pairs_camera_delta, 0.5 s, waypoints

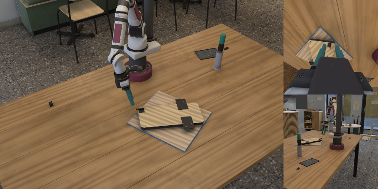R -48 27 1417, 26 75 61, -13 -60 79, 31. Camera 1045, 0 -76 -65

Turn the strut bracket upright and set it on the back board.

position x=-195 y=+5 z=-14 rotation rx=-9.0 ry=-15.9 rz=+6.2 grip=+2
